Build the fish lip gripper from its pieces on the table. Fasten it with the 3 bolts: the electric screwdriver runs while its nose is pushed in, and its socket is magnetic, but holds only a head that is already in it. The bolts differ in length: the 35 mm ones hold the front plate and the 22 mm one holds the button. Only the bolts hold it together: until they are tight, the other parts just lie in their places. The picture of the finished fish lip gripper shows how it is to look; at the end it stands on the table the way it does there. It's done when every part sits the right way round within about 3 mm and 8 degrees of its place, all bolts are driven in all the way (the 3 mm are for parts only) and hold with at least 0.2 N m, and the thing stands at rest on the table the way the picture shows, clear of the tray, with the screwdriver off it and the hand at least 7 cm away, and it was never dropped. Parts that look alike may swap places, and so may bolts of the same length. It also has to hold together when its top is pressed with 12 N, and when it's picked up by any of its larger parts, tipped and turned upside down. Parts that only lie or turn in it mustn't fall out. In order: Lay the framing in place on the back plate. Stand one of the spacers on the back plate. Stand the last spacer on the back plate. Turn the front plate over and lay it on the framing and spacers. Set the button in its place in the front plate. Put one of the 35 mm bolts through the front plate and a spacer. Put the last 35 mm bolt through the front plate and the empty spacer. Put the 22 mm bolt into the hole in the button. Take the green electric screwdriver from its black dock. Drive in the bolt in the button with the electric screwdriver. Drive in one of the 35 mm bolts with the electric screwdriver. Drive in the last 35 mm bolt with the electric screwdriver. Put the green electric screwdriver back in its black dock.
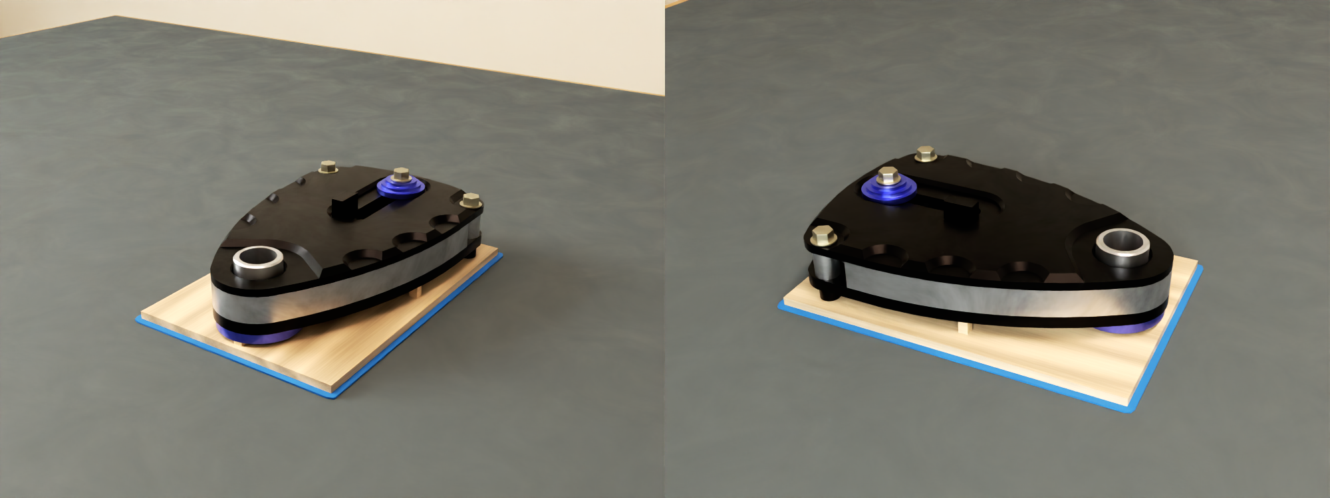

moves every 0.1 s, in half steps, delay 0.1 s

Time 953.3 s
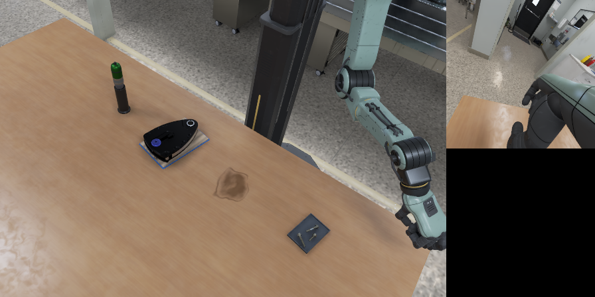C550 R650717359500600498549498413025t522526629i523587630m508552589r486549580e620676468

B510500500
hold
hold
hold
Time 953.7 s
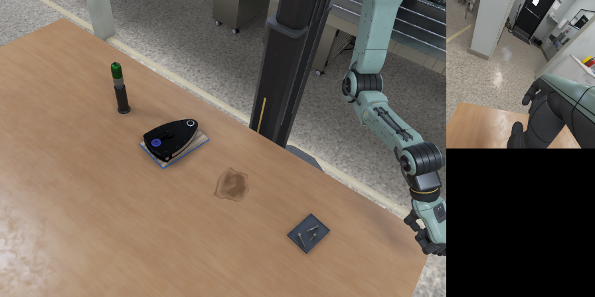C550 R653717357500600498549498413025t522526629i523587630m508552589r486549580e622676466

hold
hold
hold
hold
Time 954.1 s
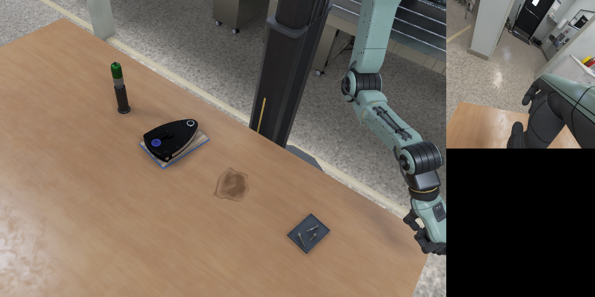C550 R653717357500600498549498413025t522526629i523587630m508552589r486549580e622676466

hold
hold
hold
hold
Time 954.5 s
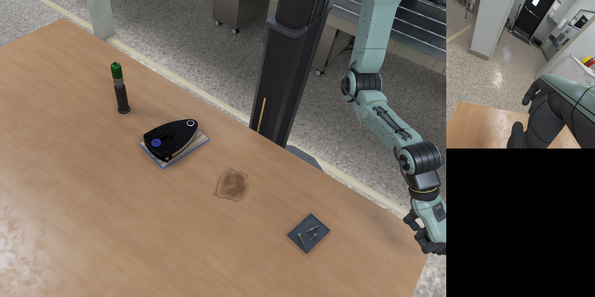C550 R653717357500600498549498413025t522526629i523587630m508552589r486549580e622676466

hold
hold
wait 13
Rt500502500i500499500
R496500501500504500500t500505500i500495501
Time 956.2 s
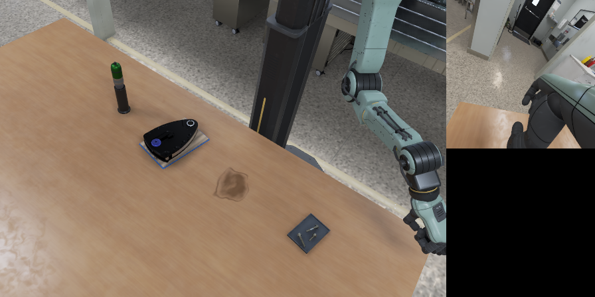C550 R653717357500600498549498413025t522526629i523587630m508552589r486549580e622676466

R491502503500510500500t500509500i501492501
R487502504500518500500t500510500i501490500
R482502507500526500500t500500499i500498499
R479504510499532499500t501504497i501494496m500500497r500500497
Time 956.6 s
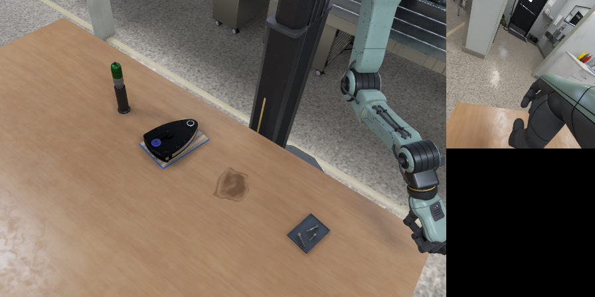C550 R651717358500600498540498408011t522535629i523578631m508552589r486549580e622677469

R476504510499534499500t501511495i502488494m500500496r500500496
R476504510500536500500t502517493i503484493m500500496
R476506510500536500500t501514494i502487495m500500496r500500497
R474506508499536501500t501507499i501494500m500500496r500500497
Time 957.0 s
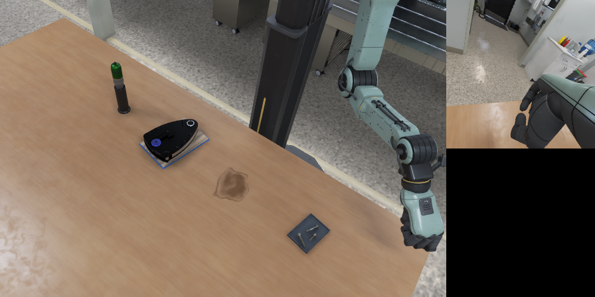C550 R645718360500600498514498401000t524548623i526564624m508552585r486549576e622679475

R474508511499538501500t498490506i498511507m500500503r500500504
R476506510500536500500m500500503
R476506510500534500500
R476508510500536500500i499503501m500500504
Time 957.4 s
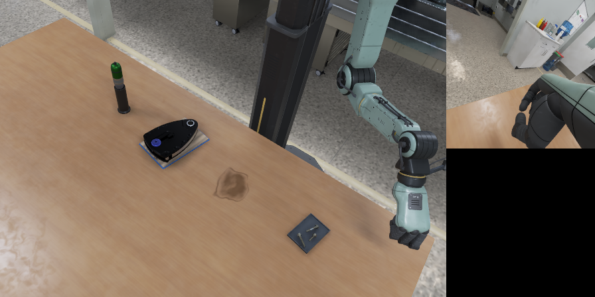C550 R639720362500600497485497401004t522540628i524574630m508552586r486549579e622680479

R474508508500538500500
R474508508500538500500t500499500
R474510508500536500500
R473510510500536500500
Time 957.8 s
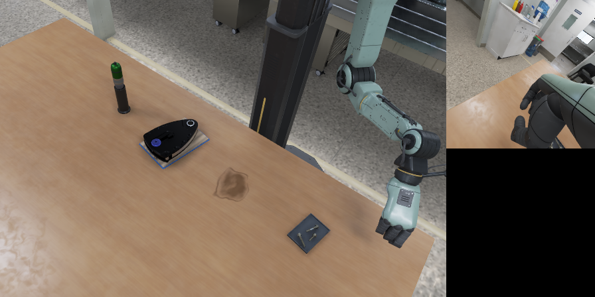C550 R632722365500600497458497409007t522538629i524575631m508552589r486549579e622680481

R473508510499538501500
R476508510499538501500
R476510510500536500500
R476510510500536500500
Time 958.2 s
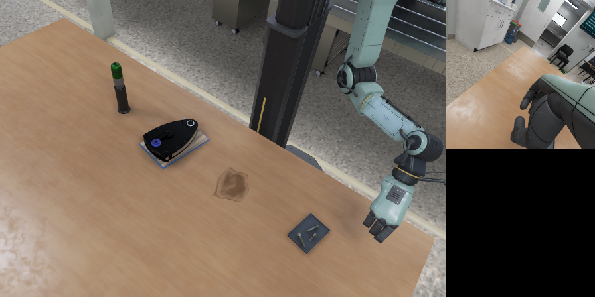C550 R626724367499600496433496425007t522537629i524575631m508552589r486549579e623680480

R476510507500534500500
R476510507500536500500
R476510510500538500500
R474512511501538499500
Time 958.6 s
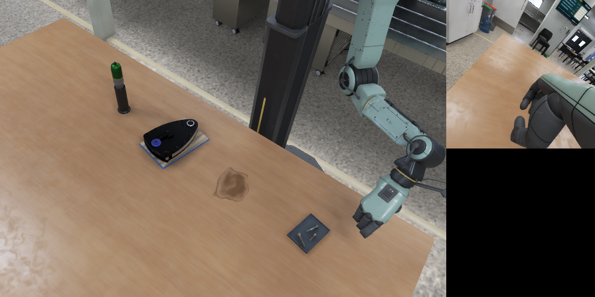C550 R621726370498600496415496447007t522537629i524575631m508552589r486549579e624679477

R474512508501536499500
R474512508500536500500
R476510510500534500500
R477510508500534500500
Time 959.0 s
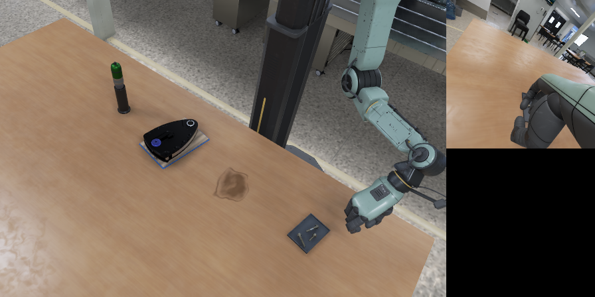C550 R616728372498600496405497470007t522537629i524575631m508552589r486549579e624678474

R474512508500538500500
R474512508500538500500
R474512508501538499500
R473512510501538499500
